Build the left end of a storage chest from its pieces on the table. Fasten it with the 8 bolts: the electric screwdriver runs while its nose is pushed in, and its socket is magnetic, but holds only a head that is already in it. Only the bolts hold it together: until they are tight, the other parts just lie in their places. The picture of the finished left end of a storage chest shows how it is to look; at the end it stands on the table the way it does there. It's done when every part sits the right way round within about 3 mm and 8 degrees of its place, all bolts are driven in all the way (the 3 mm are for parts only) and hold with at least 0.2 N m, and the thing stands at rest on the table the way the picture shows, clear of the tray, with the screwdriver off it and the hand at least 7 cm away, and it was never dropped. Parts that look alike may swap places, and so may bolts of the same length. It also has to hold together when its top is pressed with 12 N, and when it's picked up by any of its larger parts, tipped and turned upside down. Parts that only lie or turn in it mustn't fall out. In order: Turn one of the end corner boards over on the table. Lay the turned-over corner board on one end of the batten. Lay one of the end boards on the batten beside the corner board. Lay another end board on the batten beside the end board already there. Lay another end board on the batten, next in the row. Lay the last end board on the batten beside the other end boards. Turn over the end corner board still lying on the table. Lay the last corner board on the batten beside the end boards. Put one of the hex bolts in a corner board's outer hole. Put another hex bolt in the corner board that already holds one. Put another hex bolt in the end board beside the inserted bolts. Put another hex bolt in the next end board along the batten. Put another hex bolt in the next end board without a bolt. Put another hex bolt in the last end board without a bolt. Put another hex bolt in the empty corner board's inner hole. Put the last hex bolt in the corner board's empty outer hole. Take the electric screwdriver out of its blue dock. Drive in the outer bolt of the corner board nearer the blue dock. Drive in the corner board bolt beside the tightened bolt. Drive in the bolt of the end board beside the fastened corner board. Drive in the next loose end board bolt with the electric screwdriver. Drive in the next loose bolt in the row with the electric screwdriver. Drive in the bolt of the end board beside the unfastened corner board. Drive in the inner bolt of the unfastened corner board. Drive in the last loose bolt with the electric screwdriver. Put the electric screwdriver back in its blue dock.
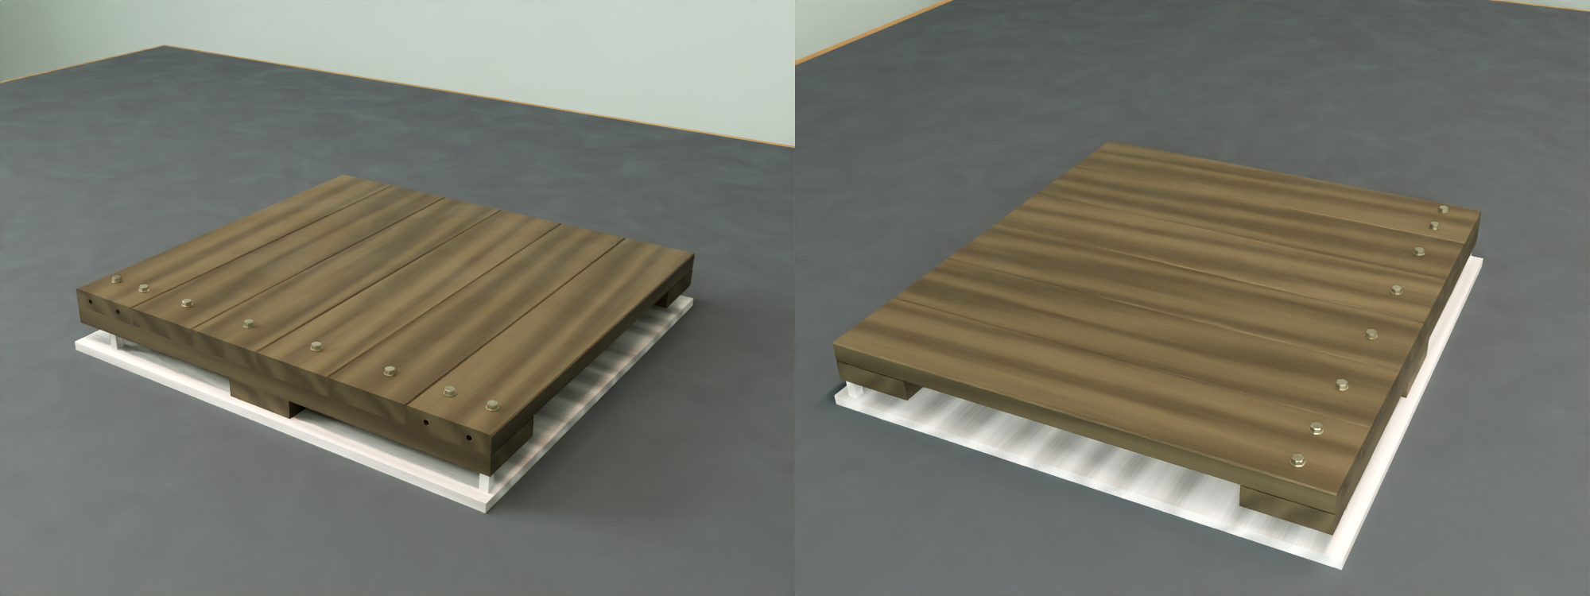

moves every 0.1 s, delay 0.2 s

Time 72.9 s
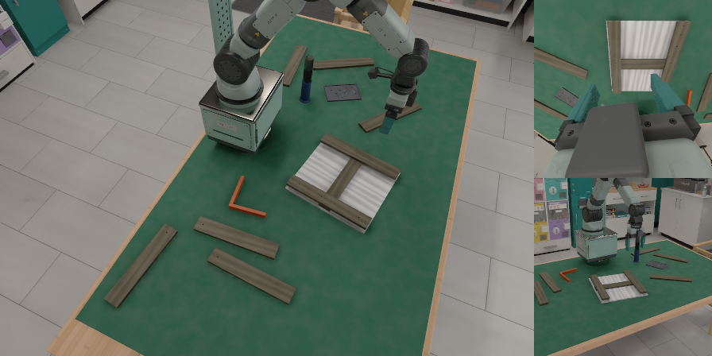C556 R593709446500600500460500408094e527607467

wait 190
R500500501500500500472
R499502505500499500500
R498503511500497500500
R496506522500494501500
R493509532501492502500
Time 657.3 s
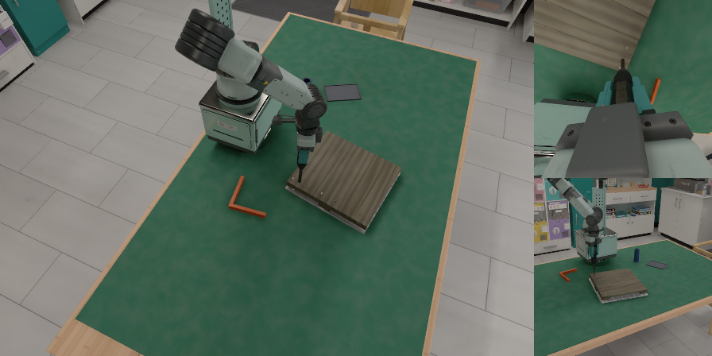C556 R528731427500600499493499400034e467619418

R500504501
hold
hold
hold
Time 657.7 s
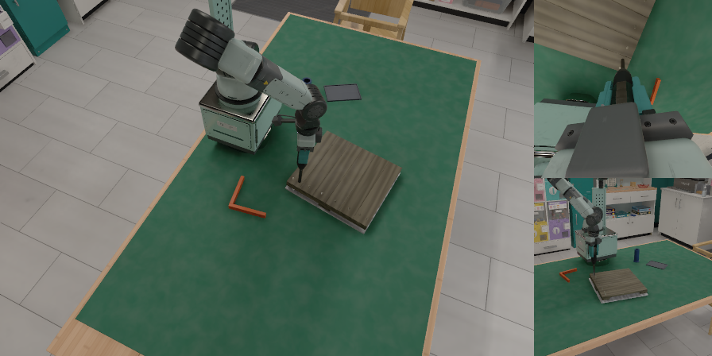C556 R528731427499600499493499400034e467619418

hold
hold
hold
hold
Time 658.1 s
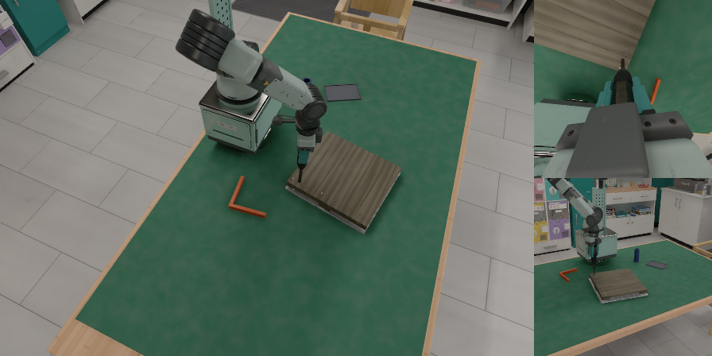C556 R528731427500600499493499400034e467619418

hold
hold
hold
Re610427608
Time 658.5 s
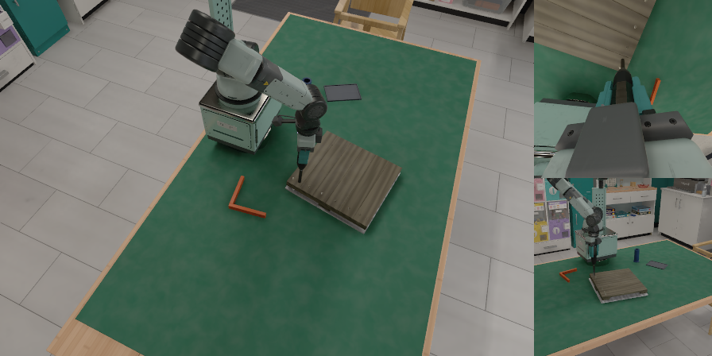C556 R528731427500600499494499400034e467619418

hold
R500500499501500500500
hold
hold
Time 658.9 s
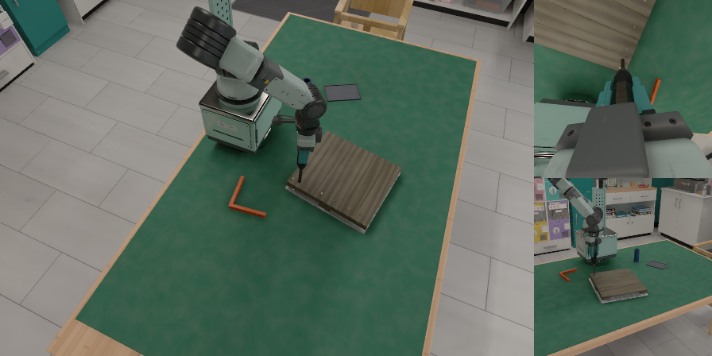C556 R528731427500600499494499400034e468618419

hold
hold
hold
hold
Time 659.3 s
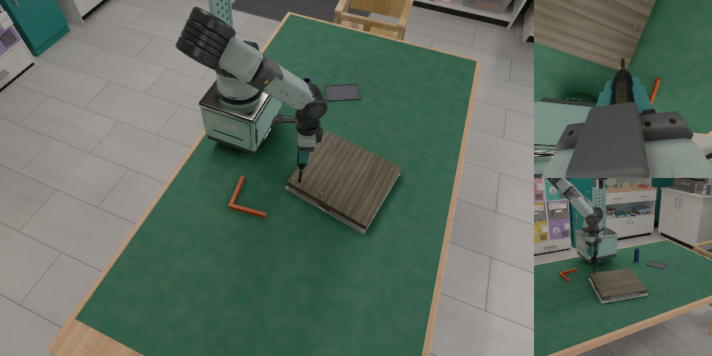C556 R528731427499600500494500400034e468618419

hold
hold
hold
hold
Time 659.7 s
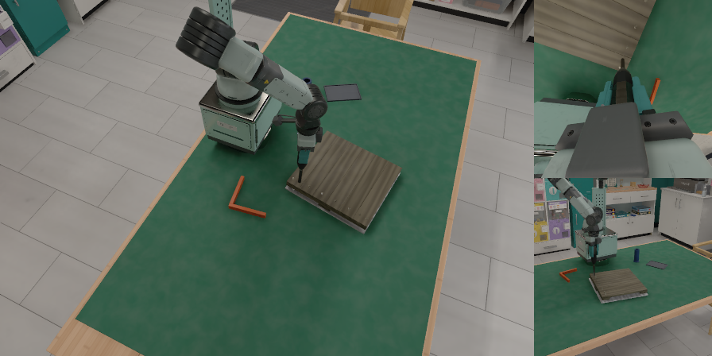C556 R528731427499600500494500400034e468619419

hold
hold
hold
hold
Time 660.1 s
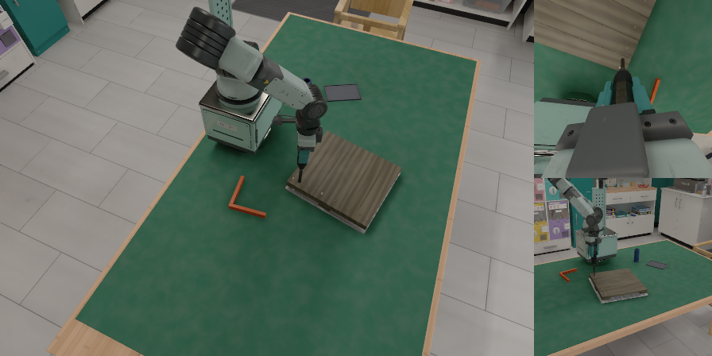C556 R528731427499600500494500400034e468618419

hold
hold
hold
hold
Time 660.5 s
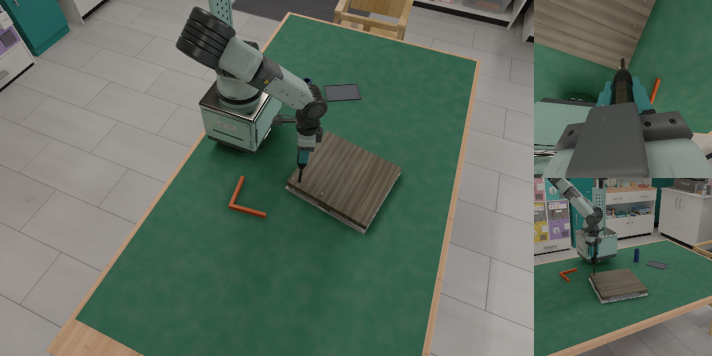C556 R528731427499600500494500400034e468618419

hold
hold
hold
hold
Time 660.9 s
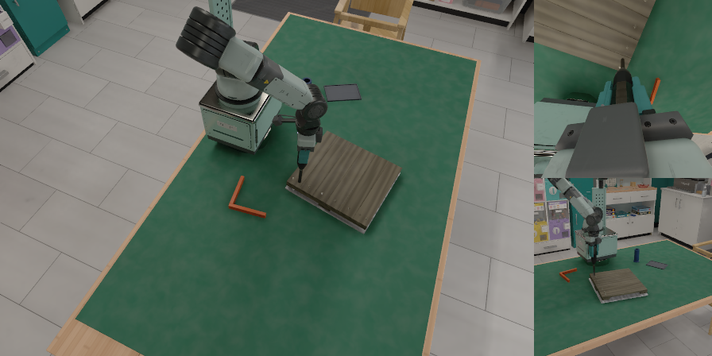C556 R528731427499600500494500400034e468618419

hold
hold
hold
hold
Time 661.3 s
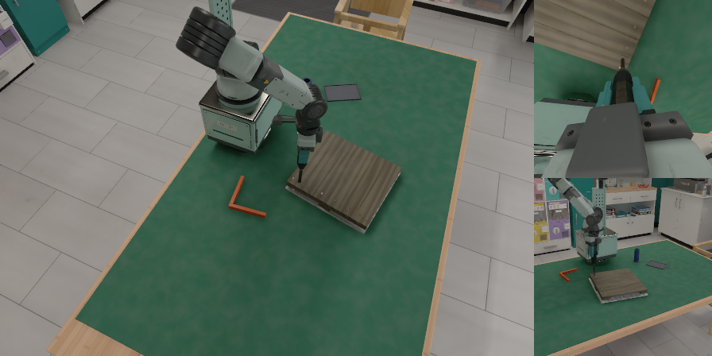C556 R528731427499600500494500400034e468618419

hold
hold
hold
hold
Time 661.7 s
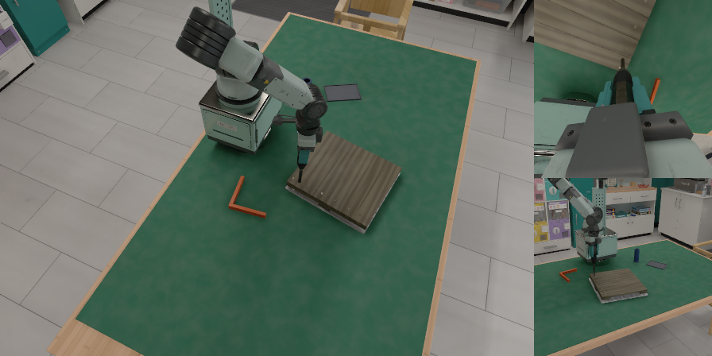C556 R528731427499600500495500400034e468618419

hold
hold
hold
hold
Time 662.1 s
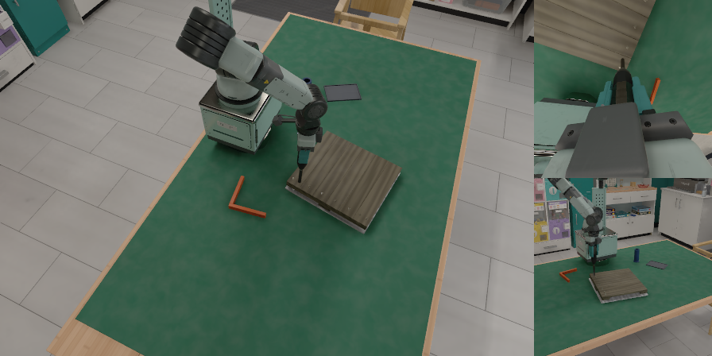C556 R528731427499600500494500400034e468618419

hold
hold
hold
hold
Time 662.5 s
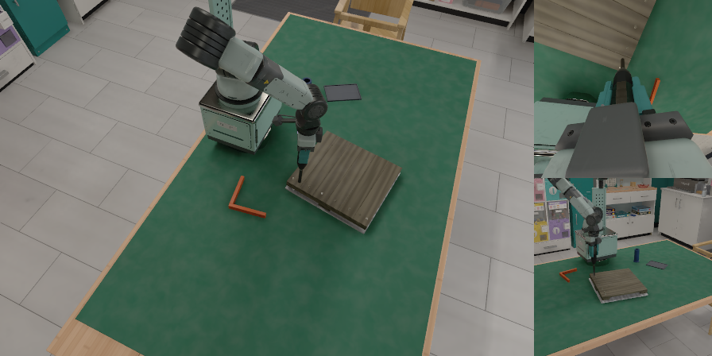C556 R528731427499600500494500400034e468618419

hold
hold
hold
hold
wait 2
